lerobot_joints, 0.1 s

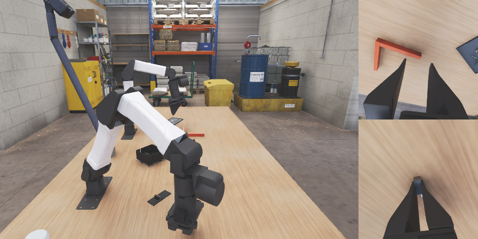R joints -35 31 90 60 90 77, 402 -488 17, 1 0 -100, 92 -38 1, 10. L joints -10 -2 105 65 89 0, 330 345 124, 21 2 -98, -16 99 -1, 40. Camera 368 -1014 498, 0 96 -30, 100 -1 -1
{"right_j1.pos": -35.3, "right_j2.pos": 30.6, "right_j3.pos": 89.6, "right_j4.pos": 59.6, "right_j5.pos": 89.5, "right_j6.pos": 77.1, "right_grip.pos": 14, "left_j1.pos": -9.8, "left_j2.pos": -1.6, "left_j3.pos": 104.7, "left_j4.pos": 64.5, "left_j5.pos": 89.2, "left_j6.pos": -0.5, "left_grip.pos": 54}

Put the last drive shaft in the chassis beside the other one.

{"right_j1.pos": -35.3, "right_j2.pos": 30.6, "right_j3.pos": 89.5, "right_j4.pos": 60.2, "right_j5.pos": 89.5, "right_j6.pos": 76.8, "right_grip.pos": 10, "left_j1.pos": -9.8, "left_j2.pos": -1.6, "left_j3.pos": 104.7, "left_j4.pos": 64.5, "left_j5.pos": 89.2, "left_j6.pos": -0.5, "left_grip.pos": 54}
